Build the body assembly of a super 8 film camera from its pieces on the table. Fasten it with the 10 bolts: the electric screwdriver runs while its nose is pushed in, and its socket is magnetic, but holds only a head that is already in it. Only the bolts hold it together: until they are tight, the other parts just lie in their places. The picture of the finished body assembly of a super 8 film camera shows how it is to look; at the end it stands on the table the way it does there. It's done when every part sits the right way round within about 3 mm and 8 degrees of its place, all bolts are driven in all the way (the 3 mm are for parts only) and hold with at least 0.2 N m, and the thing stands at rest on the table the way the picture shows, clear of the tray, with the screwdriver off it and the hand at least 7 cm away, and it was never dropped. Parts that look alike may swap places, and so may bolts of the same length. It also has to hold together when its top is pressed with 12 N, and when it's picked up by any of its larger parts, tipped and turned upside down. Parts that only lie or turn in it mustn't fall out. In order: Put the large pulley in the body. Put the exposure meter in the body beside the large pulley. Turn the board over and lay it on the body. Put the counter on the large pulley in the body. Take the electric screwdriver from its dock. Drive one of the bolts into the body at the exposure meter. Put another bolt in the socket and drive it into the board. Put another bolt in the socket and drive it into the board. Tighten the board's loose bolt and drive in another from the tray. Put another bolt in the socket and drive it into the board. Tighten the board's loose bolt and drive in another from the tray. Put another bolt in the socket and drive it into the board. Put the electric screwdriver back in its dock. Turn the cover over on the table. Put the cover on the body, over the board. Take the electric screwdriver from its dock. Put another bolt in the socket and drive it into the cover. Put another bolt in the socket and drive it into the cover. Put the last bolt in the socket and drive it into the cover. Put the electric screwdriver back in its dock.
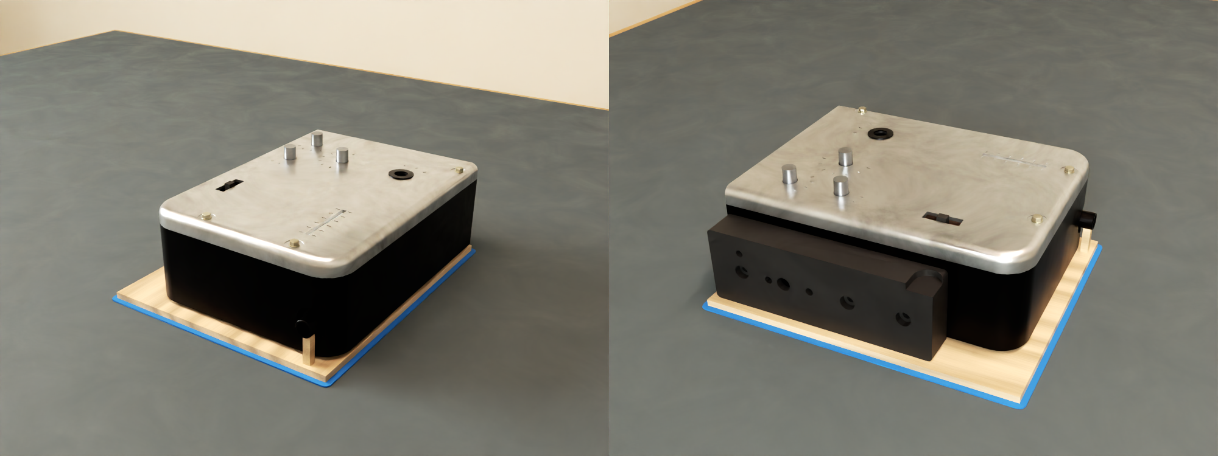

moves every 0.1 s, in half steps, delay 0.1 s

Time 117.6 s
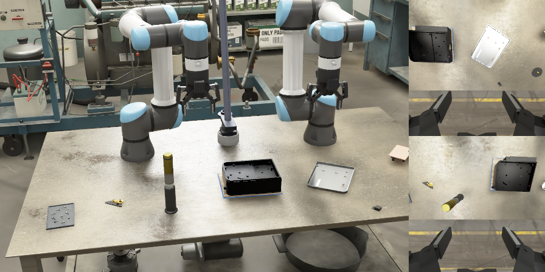C525 R491667650500600500599500514085 L604676674500600500599500514086

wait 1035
L500498500
L503486500
L508476499500498500500
L534492501500492500500
L563520503500486500500
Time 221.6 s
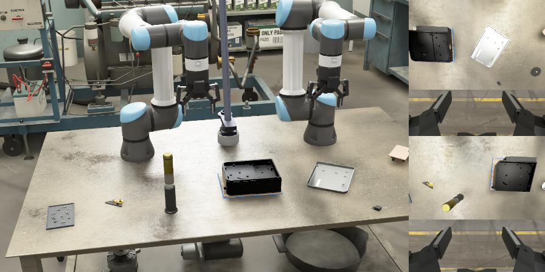C525 R491667650500600500599500514085 L606673673500600500599500515086

L577542501500484500500
L580552498500482500460
L578554497500482500460
L578552497501482498460
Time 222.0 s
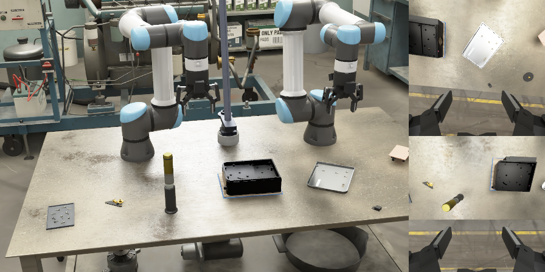C525 R491667650500600500599500514085 L622682673499600500596501527057

L578552497500482497478
L576552496498484499500
L580554494498484499500
L582556492501482498500
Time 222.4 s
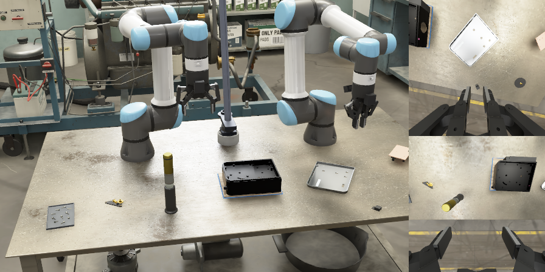C525 R491667650500600500599500514085 L640694673499600500592501539023

L579558495501482498500
L576556496498482499500
L578554497498482499500
L581552497500482497500
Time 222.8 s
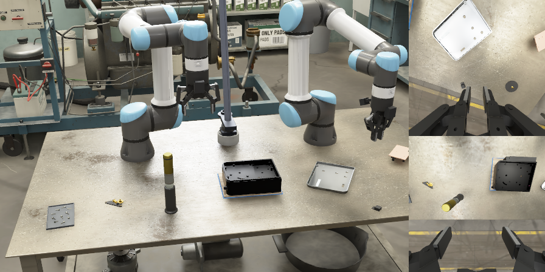C525 R491667650500600500599500514085 L657706671499600500586501551023

L579554493500482497500
L577554491500482497500
L579556495498482499500
L580554498498482499500
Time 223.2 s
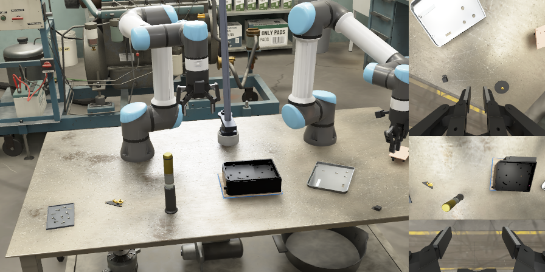C525 R491667650500600500599500514085 L672716670500600501579500561023

L579556495500482497500
L579556493500482497500
L579556495500482500500
L578556500500484500500
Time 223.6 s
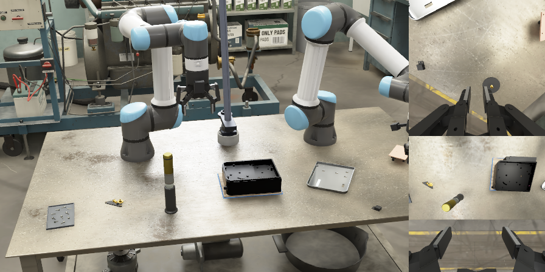C525 R491667650500600500599500514085 L691729669500600500569500573023

L571554499498486499500
L558550497500488497500
L534538498500492497500
L514528501
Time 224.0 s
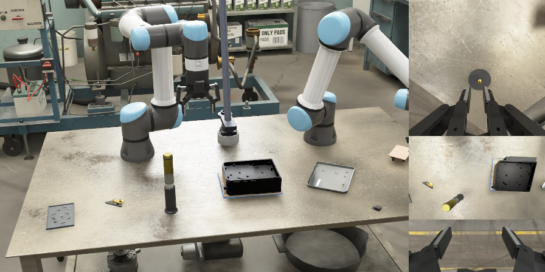C525 R491667650500600500599500514085 L705741669499600501561500579023

L502512501
hold
L498500499
hold
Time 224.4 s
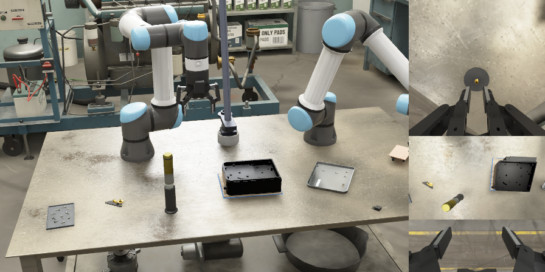C525 R491667650500600500599500514085 L706743669500600500560500580023

hold
hold
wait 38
L501504498
L501516498
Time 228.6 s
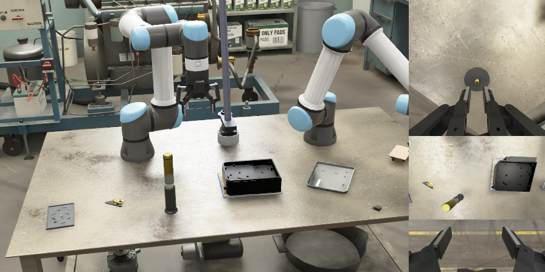C525 R491667650500600500599500514085 L706743669500600500561500580023

L502532497
L502546497
L501548498
L499536502
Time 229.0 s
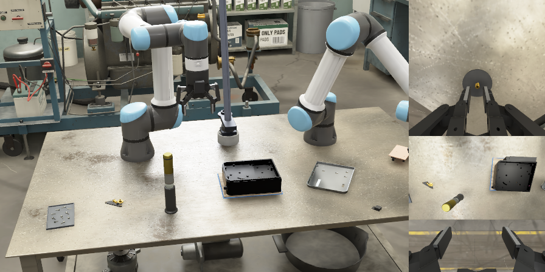C525 R491667650500600500599500514085 L706751668500600501561500580023

L499522502
hold
L500502500
hold
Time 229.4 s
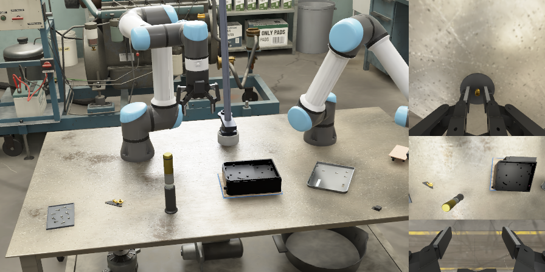C525 R491667650500600500599500514085 L706755669500600500561500580023

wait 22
L500500500500500500478
hold
hold
hold
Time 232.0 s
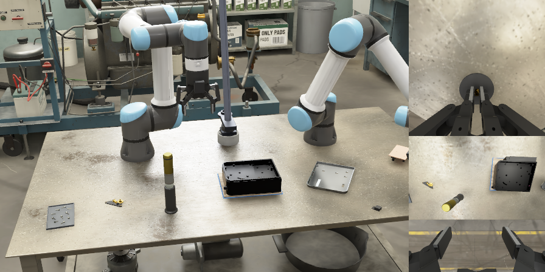C525 R491667650500600500599500514085 L706755669500600500561500580008

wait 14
L500490500
L500472500
L490454500500498500500
L470444502500496500500
